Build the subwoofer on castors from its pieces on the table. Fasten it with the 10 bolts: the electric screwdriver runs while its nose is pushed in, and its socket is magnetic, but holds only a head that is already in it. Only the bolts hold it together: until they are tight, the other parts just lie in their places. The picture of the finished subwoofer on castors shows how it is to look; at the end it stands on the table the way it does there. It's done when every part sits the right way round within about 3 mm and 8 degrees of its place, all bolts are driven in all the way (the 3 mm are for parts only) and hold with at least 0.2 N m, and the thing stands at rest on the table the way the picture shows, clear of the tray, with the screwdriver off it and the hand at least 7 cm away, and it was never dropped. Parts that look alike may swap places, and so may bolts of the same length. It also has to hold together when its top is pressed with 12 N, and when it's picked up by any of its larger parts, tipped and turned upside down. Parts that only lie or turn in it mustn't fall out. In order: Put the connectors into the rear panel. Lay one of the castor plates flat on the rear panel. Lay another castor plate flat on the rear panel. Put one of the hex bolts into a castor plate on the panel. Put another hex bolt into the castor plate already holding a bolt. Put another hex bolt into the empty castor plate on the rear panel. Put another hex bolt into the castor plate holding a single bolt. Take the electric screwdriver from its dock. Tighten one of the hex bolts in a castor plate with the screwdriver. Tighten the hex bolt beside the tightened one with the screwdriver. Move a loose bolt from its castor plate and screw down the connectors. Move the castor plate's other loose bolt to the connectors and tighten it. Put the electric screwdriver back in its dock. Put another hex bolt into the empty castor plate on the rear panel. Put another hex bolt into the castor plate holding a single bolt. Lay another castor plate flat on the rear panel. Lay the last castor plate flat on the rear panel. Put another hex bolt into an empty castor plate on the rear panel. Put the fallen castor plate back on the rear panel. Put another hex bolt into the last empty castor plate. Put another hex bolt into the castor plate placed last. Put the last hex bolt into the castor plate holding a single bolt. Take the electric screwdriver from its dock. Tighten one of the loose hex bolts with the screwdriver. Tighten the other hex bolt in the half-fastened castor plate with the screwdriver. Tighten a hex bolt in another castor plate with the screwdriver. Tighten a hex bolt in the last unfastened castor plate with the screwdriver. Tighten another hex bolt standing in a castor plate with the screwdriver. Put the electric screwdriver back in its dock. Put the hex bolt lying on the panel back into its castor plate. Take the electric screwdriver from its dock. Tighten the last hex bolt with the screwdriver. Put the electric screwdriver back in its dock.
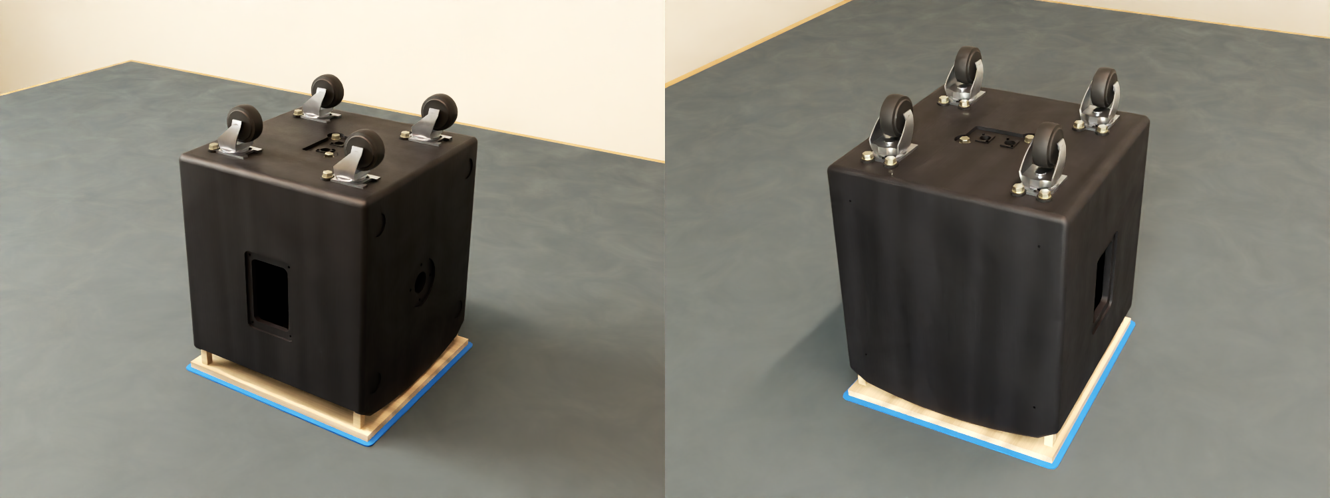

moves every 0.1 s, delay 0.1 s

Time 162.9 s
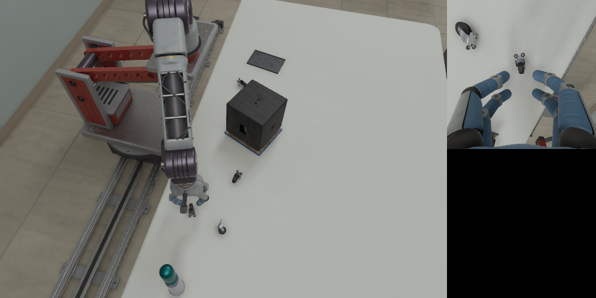C558 R473736354500600509400500500038t518473647i518527647m482527647r482473647e463627430

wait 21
R500501500t500501500i500499500m500498500r500502500
R500507500500497500500t500504500i500495500m500495500r500505500
R501514500500493501500t500505500m500495500
R501518501500492501500t500502499i500497499m500497499r500503499
R500516500499495500500t500508497i500488496m500487496r500513496
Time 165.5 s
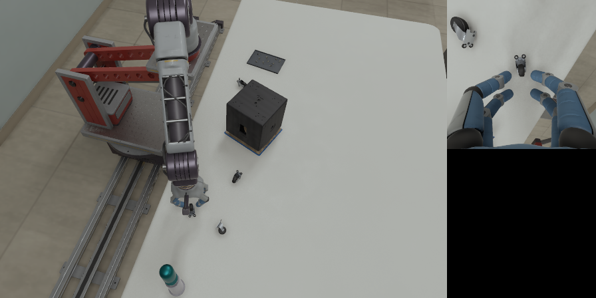C558 R473739354498600509400499494030t518477647i518523647m482523647r482477647e464629429

R500512500t500514495i500479492m500479492r500522492
R500508500500499500500t500515495i500479492m500479492r500522492
R501504500t500495503i500508503m500508503r500491503
Rt500491504i500513505
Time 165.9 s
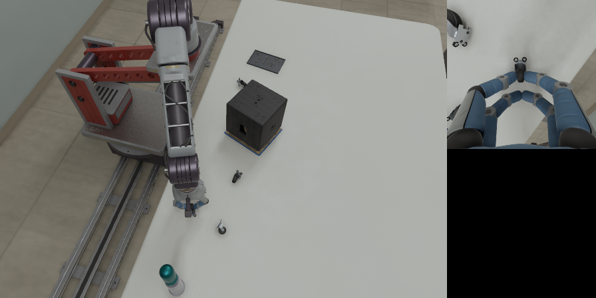C558 R473744354498600508400499490009t518486643i518511642m482507641r482494641e464631428

Rt500490504i500514505m500514505
Rt500496502i500507503
Rt500500499i500501500
Rt500502499i500498499
Ri500497499
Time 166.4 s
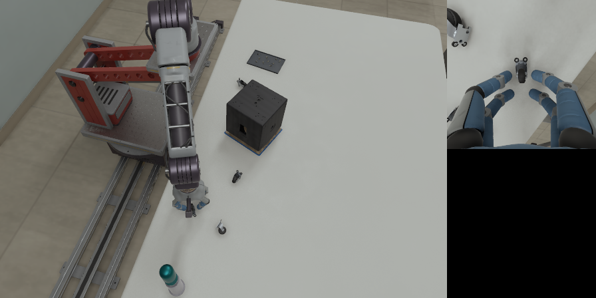C558 R473744354498600508400499490030t518478647i518524647m482521647r482479646e464631428

Rt500502500i500497499m500498500r500501500
Rt500504500i500495500m500495500r500505500
Rt500504500i500495500
Rt500505500i500495500m500495500r500505500
Rt500504500i500495500m500495500r500505500
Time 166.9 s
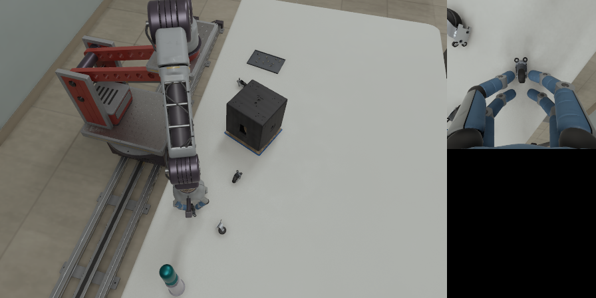C558 R473744354498600508400499490020t518482646i518518647m482517647r482482647e464631428

Rt500504500i500495500m500495500r500505500
Rt500502500i500499500m500495500r500505500
Rt500499500m500495500r500505500
Ri500500499m500495500r500505500
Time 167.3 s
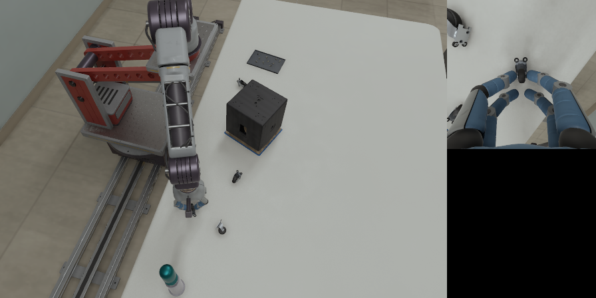C558 R473744354498600508400499490016t518485647i518517647m482512647r482488647e464631428

Rm500495500r500505500
Rm500495500r500505500
Rt500501500i500499500m500499500r500501500
Rt500505498i500493498m500495497r500505497
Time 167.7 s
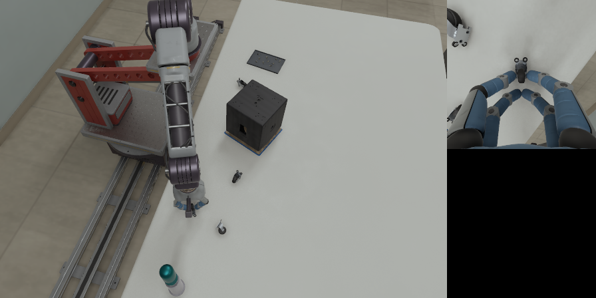C558 R473744354498600508400499490017t518484647i518517647m482507647r482493647e464631428

Rt500508497i500488496m500490495r500510495
Rt500509497i500486495m500488494r500512494
Rt500509497
Rm500488494
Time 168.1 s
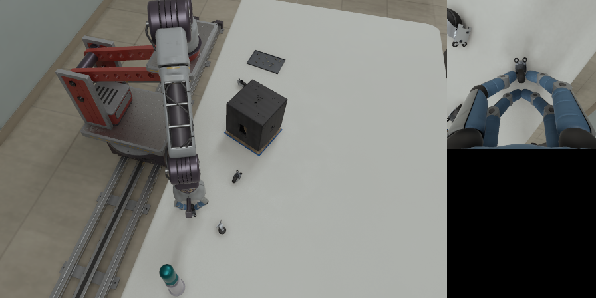C558 R473744354498600508400499490013t518486646i518515646m482505646r482494646e464631428

hold
Rr500511495
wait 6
R500497500
R500493500
R499487500500499500500
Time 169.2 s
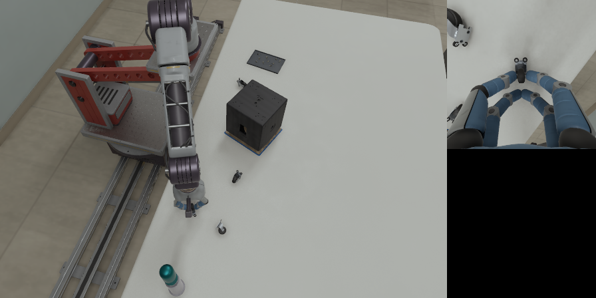C558 R473743354498600508400499490013t518486646i518515646m482505646r482494646e464631428

R499483500500498500500
R500479502500493499500
R501478505500488499500
R503475508499480498500
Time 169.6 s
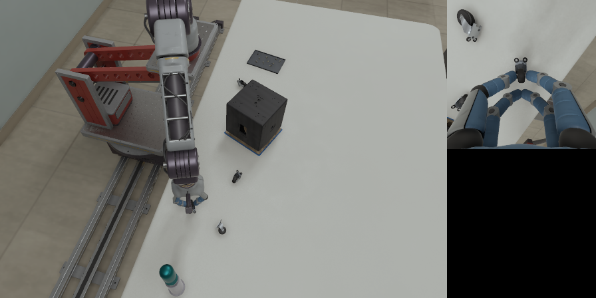C558 R473736354498600508401500483013t518486646i518515646m482505646r482494646e464627430

R506475509499473498500
R507474510499469498500
R507474510500468498500
R507473510500467498500
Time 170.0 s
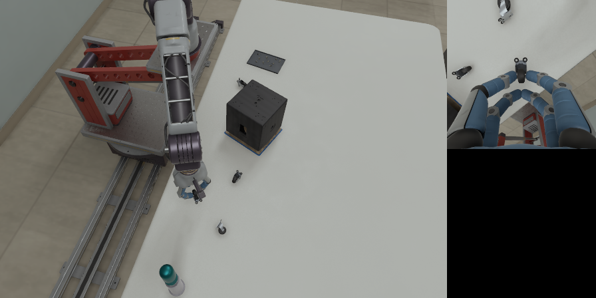C558 R476726358498600506415502447013t518486646i518515646m482505646r482494646e464619436

R508475510499467498500
R507477509499468498500
R507477508499470498500
R508477508499469498500
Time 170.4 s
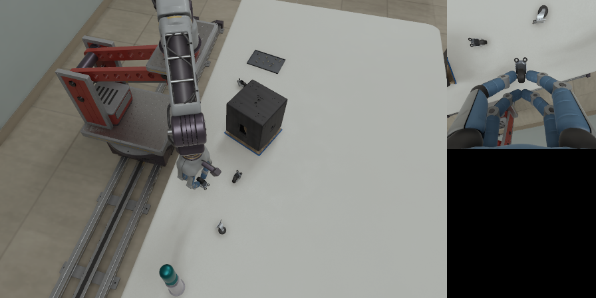C558 R478715362498600504448503414013t518486646i518515646m482505646r482494646e465611442

R509476508499468498500
R511478508500467498500
R514481509500467498500
R517485511499467499500
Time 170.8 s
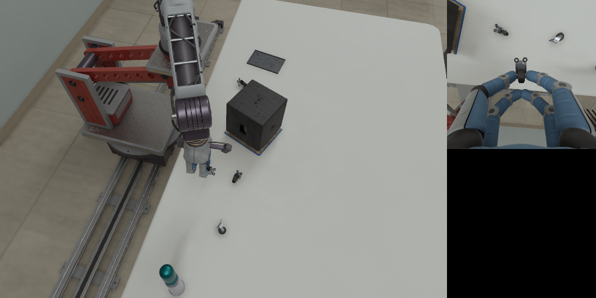C558 R483706366500600503493503400013t518486646i518515646m482505646r482494646e466606448

R519488514498467499500
R519491515499468499500
R519491515499469499500
R521492515499469499500
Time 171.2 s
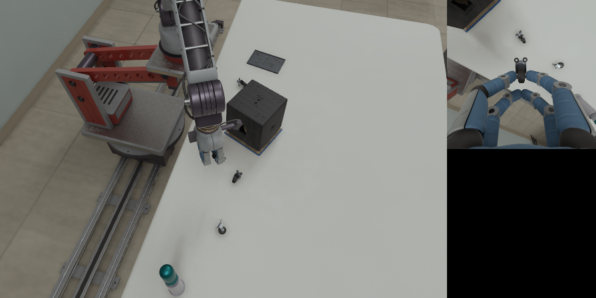C558 R490701371500600501539501408013t518486646i518515646m482505646r482494646e469601454

R522491516498467499500
R523491517499466499500
R523489518499467499500
R524490519498467499500
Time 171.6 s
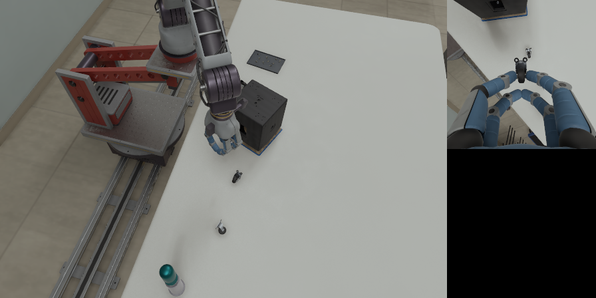C558 R500697378501600499577498436013t518486646i518515646m482505646r482494646e472597460

R525489519498467499500
R524490518498468500500
R523491517498469500500
R522491519498469500500
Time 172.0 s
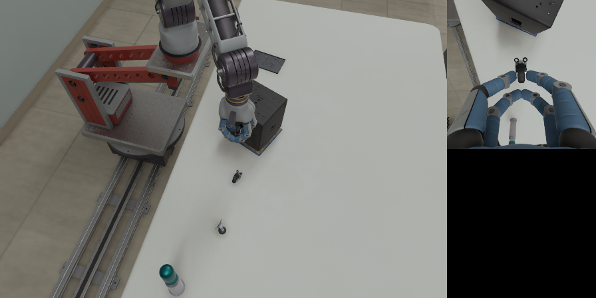C558 R510693386503600497597497478013t518486646i518515646m482505646r482494646e474593467

R523492520498467500500
R525494522498466500500
R526497523498466500500
R526498523498467500500
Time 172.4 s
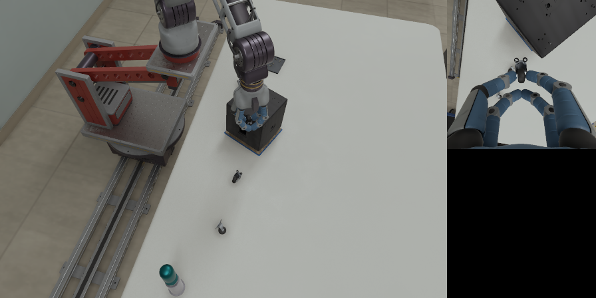C558 R520690395504600495597497526013t518486646i518515646m482505646r482494646e476590473

R526500523498467500500
R523501521498470500500
R520503518498474500500
R515506514499480500500
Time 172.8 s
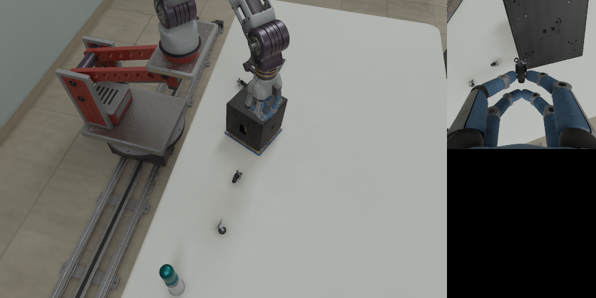C558 R530690404506600495576499565013t518486646i518515646m482505646r482494646e479588479

R511508511499486500500
R505508507499492500500
R502507503
hold
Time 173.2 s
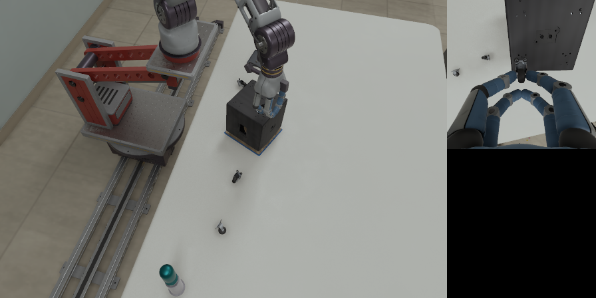C558 R534693408507600494562501578013t518486646i518515646m482505646r482494646e481588480

R500502500
hold
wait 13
R500504501500501501500
R500508501
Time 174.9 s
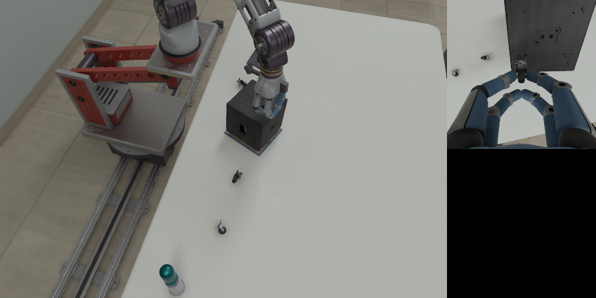C558 R534694408507600494563500578013t518486646i518515646m482505646r482494646e481588480

R501511501500502501500
R501510501
R501509501
R500506500
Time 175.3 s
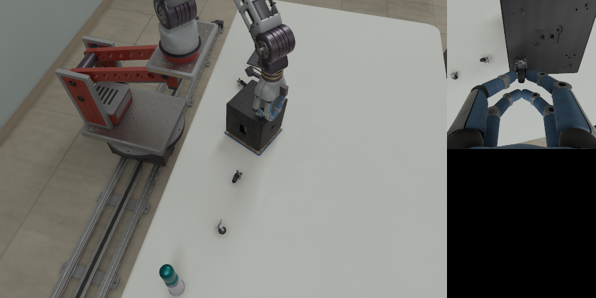C558 R534698408505600494564501577013t518486646i518515646m482505646r482494646e482589479

R500503500
hold
hold
hold
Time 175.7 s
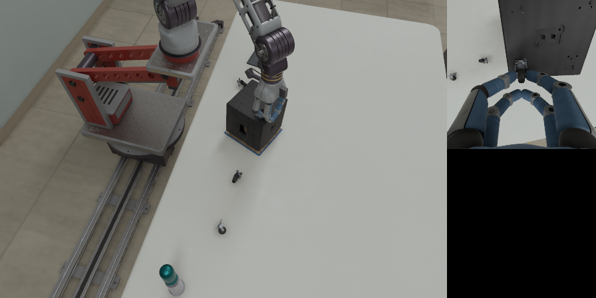C558 R534700409505600494564501577013t518486646i518515646m482505646r482494646e483589478

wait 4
Ri500487495
hold
R500500500500499500500
R500501500
R500502500
R500503500
hold
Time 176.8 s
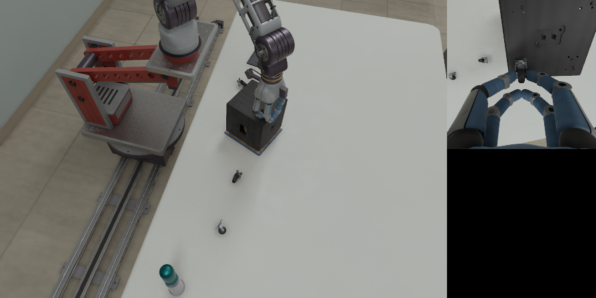C558 R534700409505600494564501577013t518486646i518515646m482505646r482494646e483590478

R500502500
R499502500
R499503500
R500502500
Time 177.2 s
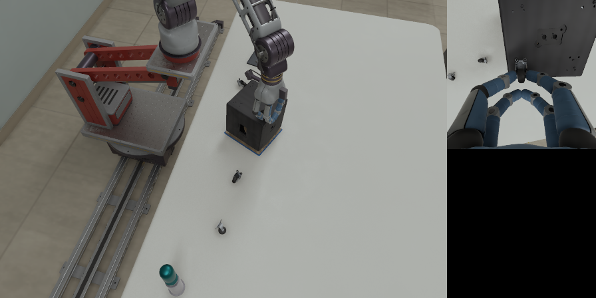C558 R534701408505600494564501577013t518486646i518515646m482505646r482494646e483590478

R500502500
R500500500
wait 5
Rt500507497i500490496m500491496r500509496
Rt500503499i500496499m500496499r500504499
Rt500499500i500501500m500501500r500499500
hold
Rt500499500i500501500
Rt500499500i500501500m500501500r500499500
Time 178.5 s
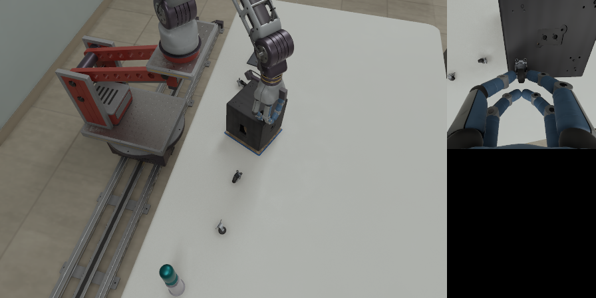C558 R534701408505600494564501577017t518484647i518517646m482507646r482492646e483590478

Rt500497500i500502500m500502500r500498500
Rt500493500i500507500m500508500r500492500
Rt500493500i500507500m500513500r500487500
Rt500496500i500505500m500512500
Ri500501500m500509501
Rt500501500i500499500
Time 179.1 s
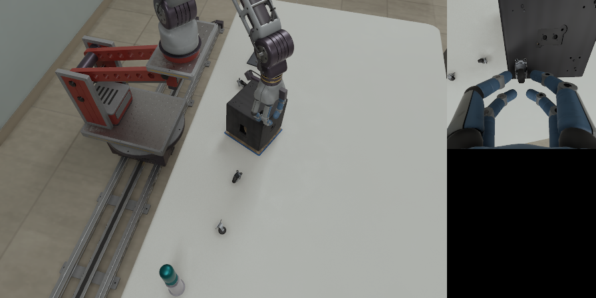C558 R534701408505600494564501577030t518477647i518523647m482517646r482482646e483590478

hold
Rm500501500
Rr500499500
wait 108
R500497500
R500494499
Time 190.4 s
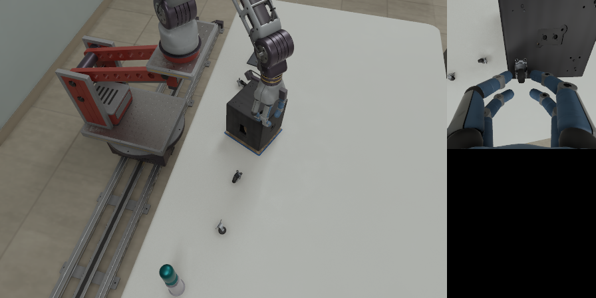C558 R534701408505600494564501577029t518478647i518522646m482522647r482478646e483590478

R500489499
R500487498500502500500t500499500i500502500m500502500r500498500
R500486493500507499500t500495500i500505500m500505500r500495500
R500488485501513499500t500492500i500508500m500508500r500492500
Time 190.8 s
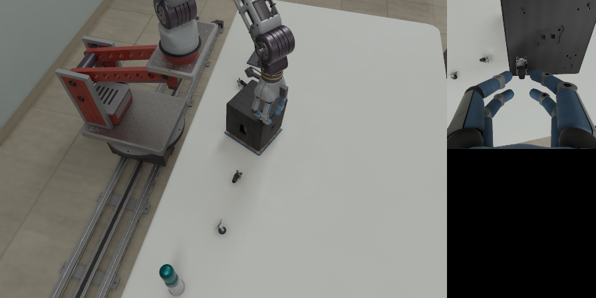C558 R534697408505600494564501577029t518478647i518522646m482522647r482478646e482589479

R500495476502521499500t500489500i500511500m500511500r500489500
R501504468502527499500t500489500i500512500m500512500r500488500
R500509466502530499500t500492500
R499509467501531499500
